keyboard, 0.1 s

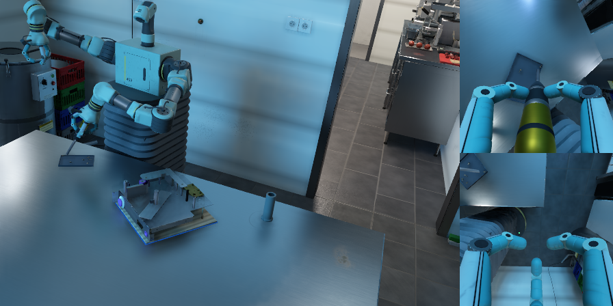R -819 676 2048, 1 100 0, -65 0 76, 36, tips 0 -26 133, 23 13 133, -22 13 133. L -564 887 1777, -47 88 4, -81 -45 39, 28, tips 0 21 132, 17 -11 132, -22 -10 132. Base. Camera 1025, 5 46 89, 99 -11 0

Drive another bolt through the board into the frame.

L> d12 f11 s1 i1 j6 x15
